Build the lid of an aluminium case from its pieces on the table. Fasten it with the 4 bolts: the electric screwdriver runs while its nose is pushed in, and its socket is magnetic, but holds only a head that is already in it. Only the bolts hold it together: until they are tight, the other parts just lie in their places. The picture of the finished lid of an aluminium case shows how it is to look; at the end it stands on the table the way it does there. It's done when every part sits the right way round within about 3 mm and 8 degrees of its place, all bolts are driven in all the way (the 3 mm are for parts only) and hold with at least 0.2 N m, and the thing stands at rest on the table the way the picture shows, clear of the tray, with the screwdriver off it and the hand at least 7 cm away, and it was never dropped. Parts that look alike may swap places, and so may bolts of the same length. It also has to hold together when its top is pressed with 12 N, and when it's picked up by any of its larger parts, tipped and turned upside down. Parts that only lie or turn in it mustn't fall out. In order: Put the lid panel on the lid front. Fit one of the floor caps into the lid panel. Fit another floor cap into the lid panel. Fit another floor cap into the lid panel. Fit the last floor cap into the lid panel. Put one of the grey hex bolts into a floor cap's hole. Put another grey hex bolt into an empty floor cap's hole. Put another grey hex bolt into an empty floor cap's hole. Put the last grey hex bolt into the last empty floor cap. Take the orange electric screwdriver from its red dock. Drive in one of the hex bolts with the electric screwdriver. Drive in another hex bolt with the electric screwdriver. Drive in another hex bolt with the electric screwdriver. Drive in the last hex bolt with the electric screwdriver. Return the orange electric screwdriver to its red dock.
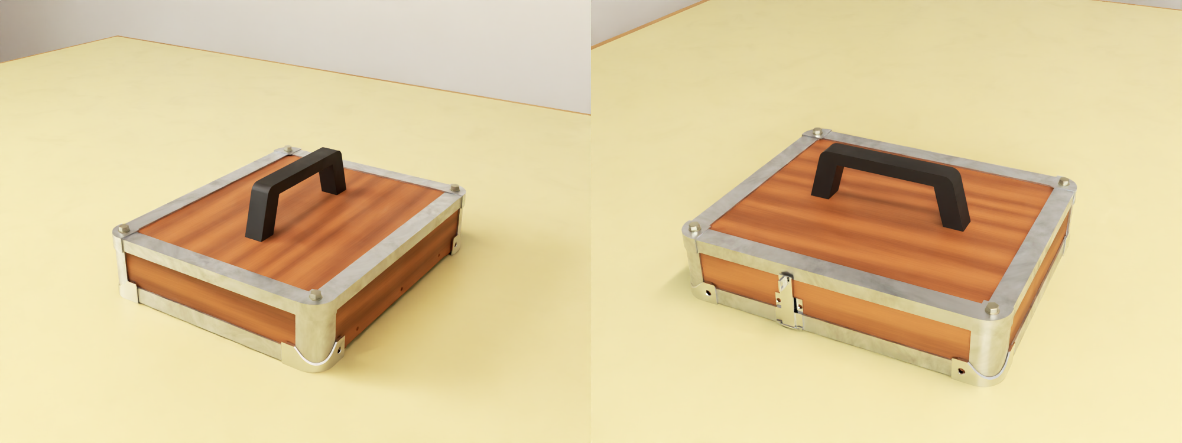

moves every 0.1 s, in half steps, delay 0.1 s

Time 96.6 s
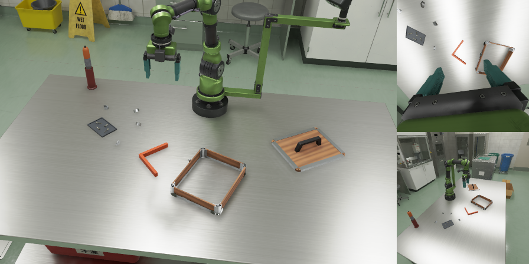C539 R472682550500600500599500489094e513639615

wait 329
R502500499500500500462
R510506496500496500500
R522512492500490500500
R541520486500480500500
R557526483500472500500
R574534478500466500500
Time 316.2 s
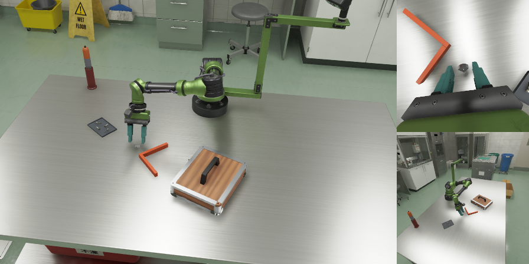C539 R443763554495593463401500512044e518692552

R500498500450500506500
R500498500456500507500
R500498500467500505500
R500500500479498503500
R500500500487498501500
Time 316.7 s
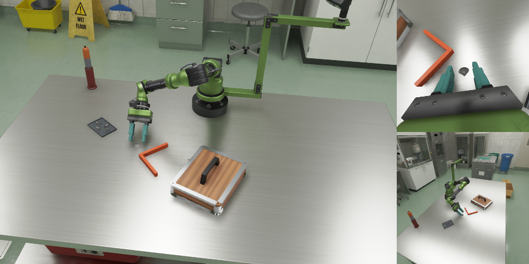C539 R443763554491567426401500512044e503684558

R500500500
hold
R502500499500500500500
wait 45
R500502500500500500496
R500504500
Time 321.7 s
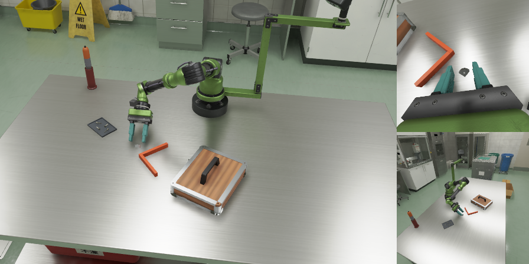C539 R443763554491564423401500512044e500683559

R500506500e500512494
R499510498500500500506
R499514498
R500514497
R502512499
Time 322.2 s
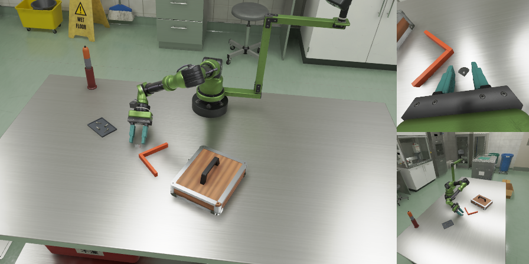C539 R443765554491564423401500511040e499685558

R502510499
hold
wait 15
R500502500500502500482
hold
hold
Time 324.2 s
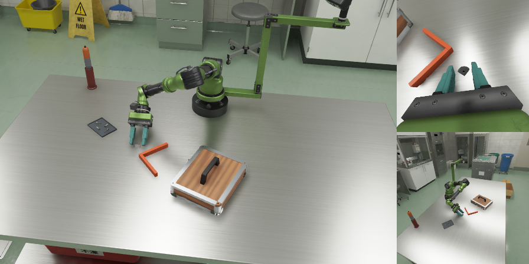C539 R443767553491564423401500512040e499687557

hold
hold
hold
hold
hold
R500502500500498500494
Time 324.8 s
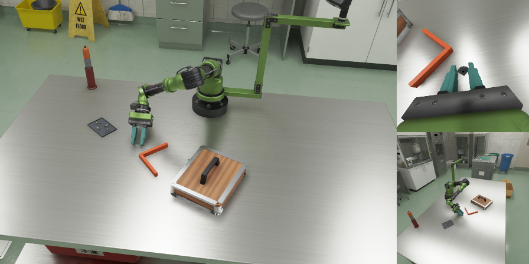C539 R443767553490563423401500513027e499687557

hold
hold
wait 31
R500500497
R500494497
R504480489503500500500
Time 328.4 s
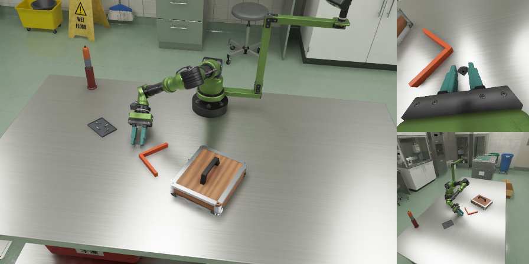C539 R443767553491563423401500512027e499687558

R509466479504500502500
R515452466507498502500
R522442452508496501500e581478496
R527440440510494502500
R533442431513494502500
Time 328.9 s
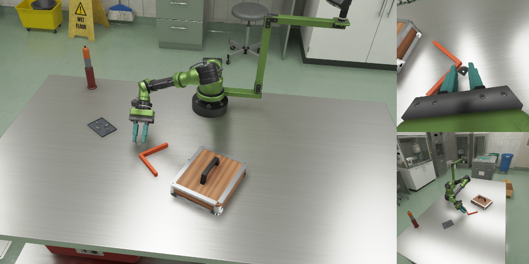C539 R447755544492568427400498510027e513681557

R538446425513494502500
R540454421513494502500
R544466419515494503500e575524501
R550478420515494503500
R557488422514494501500
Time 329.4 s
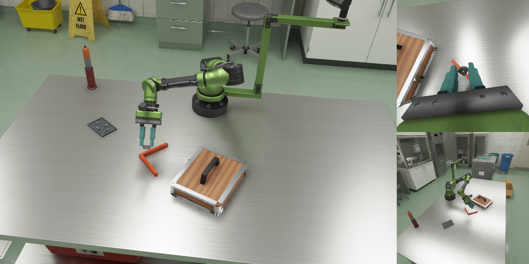C539 R458743523494577437400495503027e536682558

R562494422514492501500
R565496422515492503500e545532503
R566498427515492503500
R570500428516492500500
R573500431516490500500e521526500
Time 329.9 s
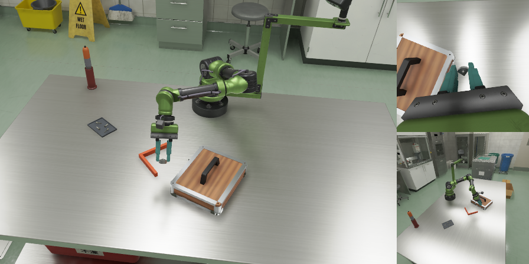C539 R476741502496586449400493495027e550690559

R576502434517490501500
R578504437517490501500
R584508441517490498500
R583512446517490498500
R583518452518488500500e495524491
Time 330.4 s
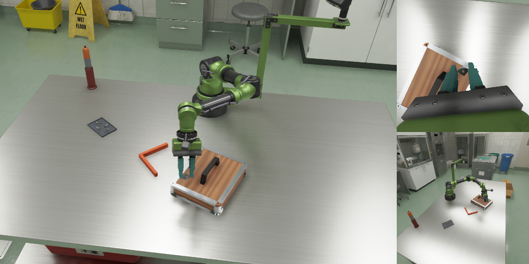C539 R498743485501593464401495485027e554696559

R583524455518488500500
R578528459517488498500
R569530467516490497500
R553524475511492498500
R534516484506494498500
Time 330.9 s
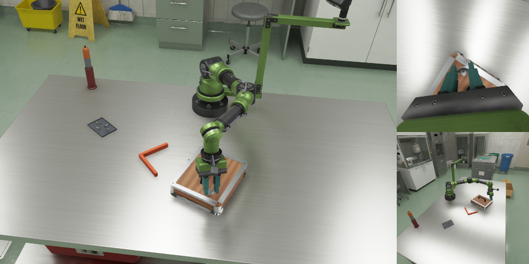C539 R518750474504598480403499474027e550702555

R519510491503498497500
hold
hold
hold
hold
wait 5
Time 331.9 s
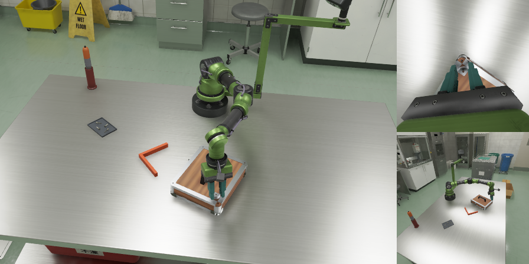C539 R522751472505598482404500473027e547703554

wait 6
R502500499
R502500496
R503500492
R504500486
R506502482
R507502481
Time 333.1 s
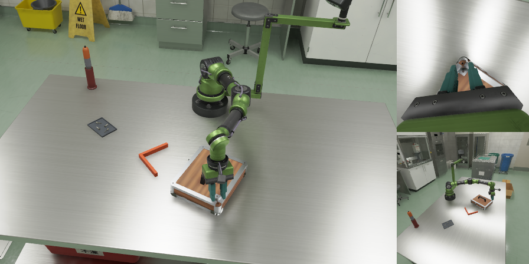C539 R523751470505598483404500473027e545704553

R506504482500500500500
R504508486
R502510490
R502512496
R501512502
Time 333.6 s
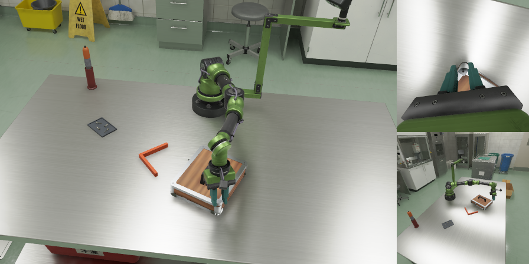C539 R524753466505598483404500473027e539705551

R501510504
R498508504
hold
R501502502
hold
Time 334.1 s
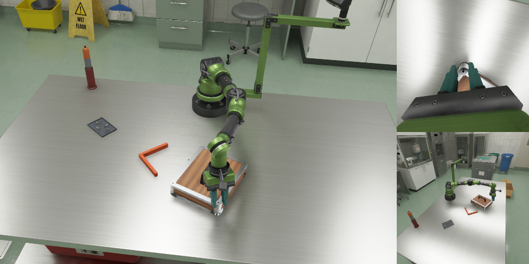C539 R524755467506598483404501473027e541706552

R500502500
R498502501
hold
R500502500
hold
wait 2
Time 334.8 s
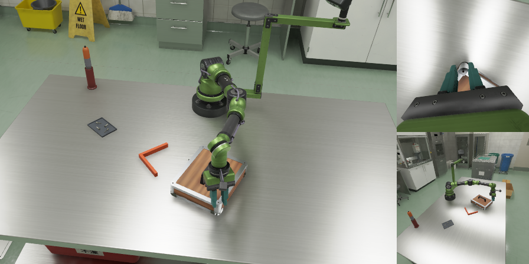C539 R524756467505598483404500473027e541706552

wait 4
R500502500502500499515
R500502500502500499508
hold
hold
R500502500500500500500
hold
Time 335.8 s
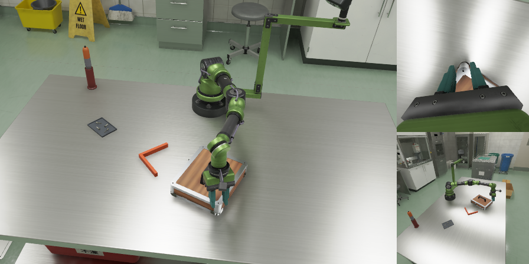C539 R524756467506598483404501473035e540706552

hold
R502498499
R502492496
R500484494
R500480494
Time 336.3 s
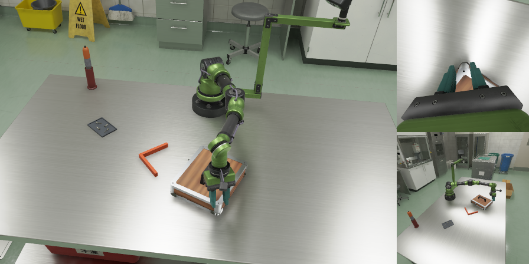C539 R524755467505598483404501472035e539706551

R502482496
R500486497
R500492497
hold
hold
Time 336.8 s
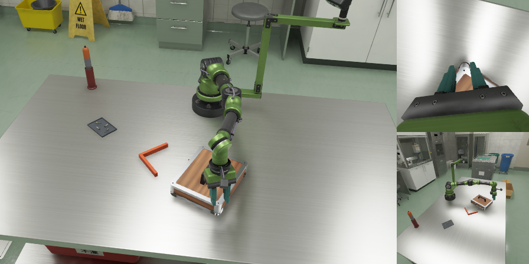C539 R524751466505598483404501472035e536704551

R500500500
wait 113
R500500500500500500507
R491498505501496502500
R479496510501492502500
R460494518503486500500
R444494527506478500500e492498499
R427494534507472502500
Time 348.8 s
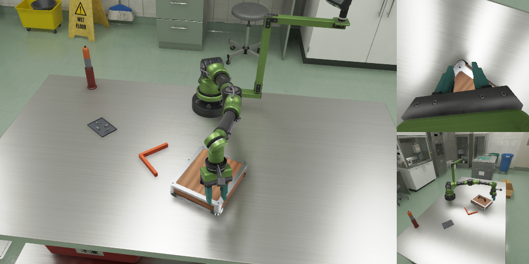C539 R520750468506599485406501467042e536703551

R416494541510468502500
R410492546510466502500
R412492548510464499500
R414490553510462499500
R415490558510462499500
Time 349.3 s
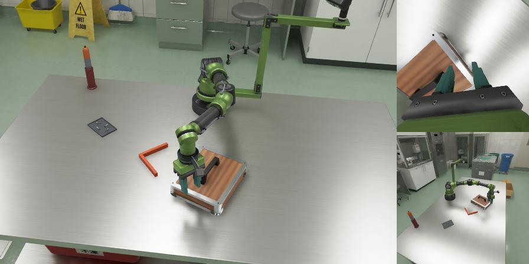C539 R497748479508600495420503440042e528700551

R418492558509462498500e462486502
R418494555510462496500
R418496558509460495500
R422498563509460495500
R424498566509460495500
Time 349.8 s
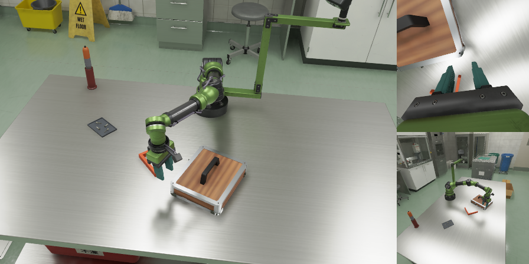C539 R474746495511599507447511416042e517695551

R429498567509460492500
R430500572508458491500
R432502575509458489500e461490510
R434500576509458489500
R432502577508458488500
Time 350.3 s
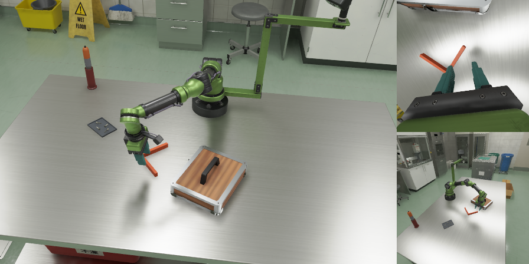C539 R455746514513597519484521404042e505691554

R435502578508456485500
R439502579508456485500
R442500580508456485500
R442498580508456482500
R442500582509456479500
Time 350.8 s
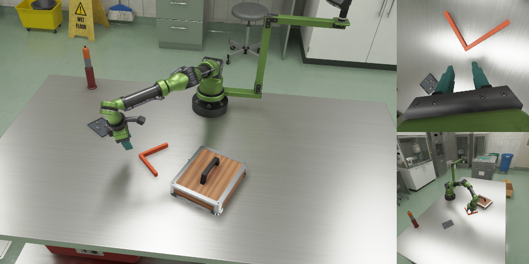C539 R437746536516593532526528408042e493687559

R443504584509458479500e455506521
R445510583507458478500
R446516584506458476500
R447522583506458476500
R452526582506460476500
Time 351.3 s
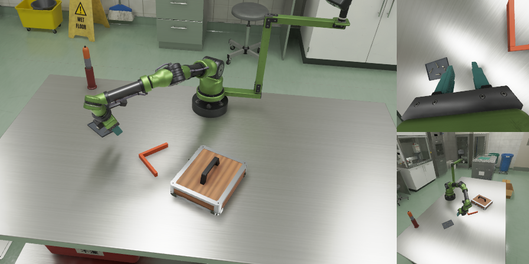C539 R422748559519587546566523428042e480688566

R455532579506462473500
R453540578506464473500
R460542569504468478500
R467538560504474480500
R477528544503480485500
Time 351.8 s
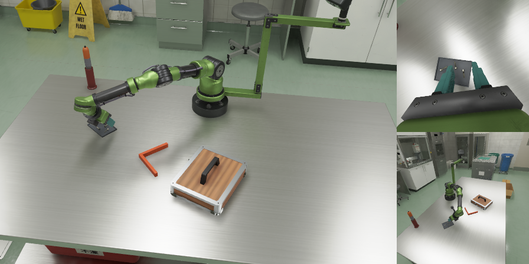C539 R409758580521580557590507457042e469695572

R484518530502486490500
R492510515
hold
R500500500500500500500
hold
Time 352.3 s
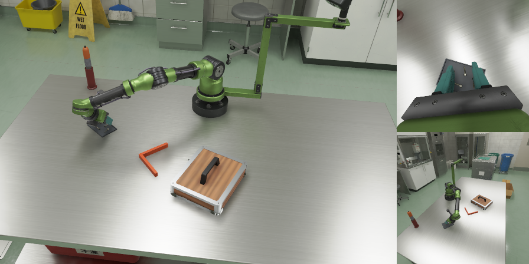C539 R405762587521577561594500467042e465699575

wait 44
R500500500500500500473
hold
R500502500
R502502499
R502504499500502500500
R500504497
R500506497500502500500
R502508499
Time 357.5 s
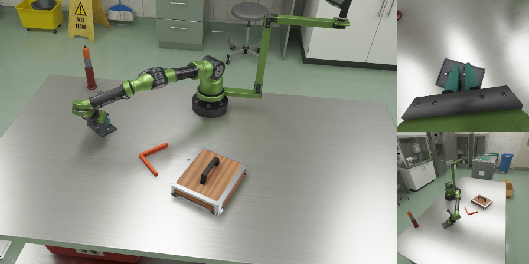C539 R405763587522577560594500466015e465699575

R502508499500502500500
R502510499
R500510500
R500510500
R499508498
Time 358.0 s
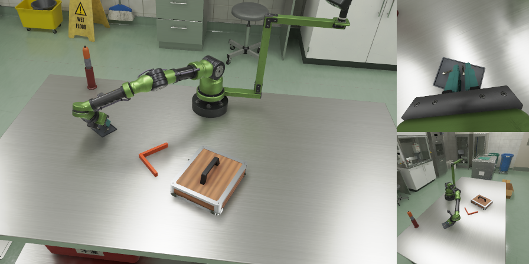C539 R406766586523577560594500465015e464701575

hold
R500502500
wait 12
R500502500500500500485
hold
hold
hold
hold
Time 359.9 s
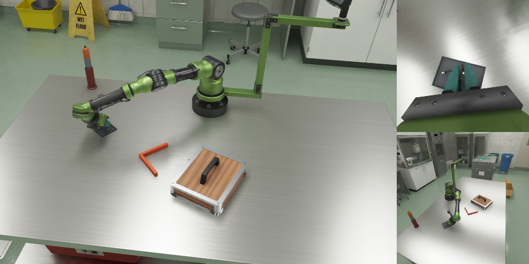C539 R406767586523577560594500465010e464702575

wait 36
R500498500
R502494499
R509488492497498497500e509492492
R518482481492496494500
R533478468486492491500
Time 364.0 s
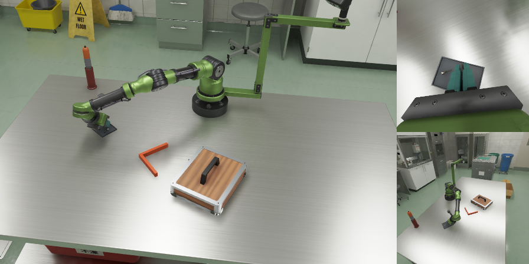C539 R407765586523577560594499465008e465701574

R550480454481488484500
R565484446477486483500
R575486440473486481500
R581486441469482479500
R585488442469482479500e548442498
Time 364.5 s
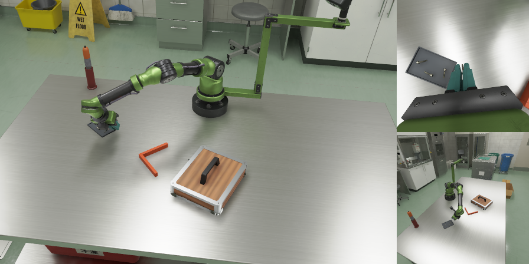C539 R421761573528584547596481478008e474687571

R588488445467482481500
R589488447467480481500
R591486453466478482500
R594486458464478483500
R593488461463478485500
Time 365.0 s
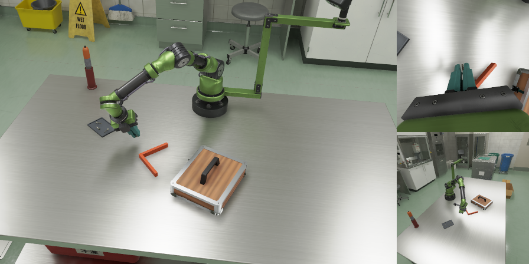C539 R445757558536590526592461506008e487670573

R592488463461478486500e539450530
R590486467460476487500
R593484470458476489500
R593482473457476490500
R594480474455476491500
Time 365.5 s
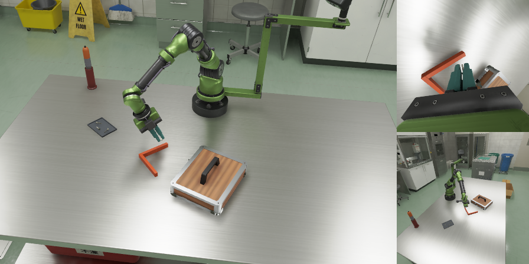C539 R471754549544590501581459541008e497656583

R595482476454474492500
R596484480452474494500
R593486485452476497500
R584490490456480498500
R569496494463484500500
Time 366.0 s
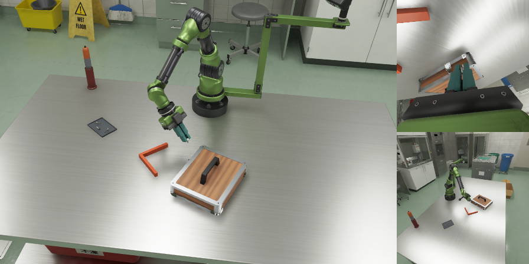C539 R497749543552581474566481573008e504646596

R551502495472488501500
R534506497483492499500
R516508497492496499500
R504506499
hold
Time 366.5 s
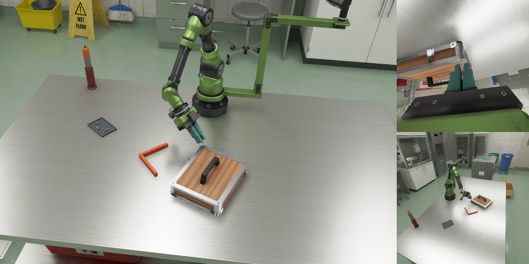C539 R510750541556574462558498582008e506644599

hold
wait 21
R500502500
R500504497
R500506497
R500506500
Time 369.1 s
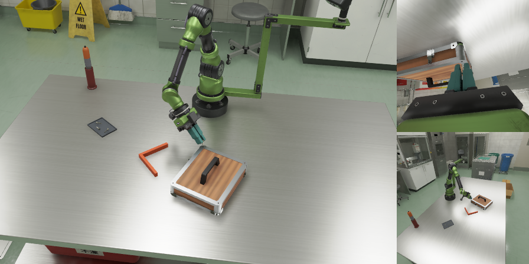C539 R510751541556574462558498582008e505645599

R500508500
R500510500
R500508500
R500506500
hold
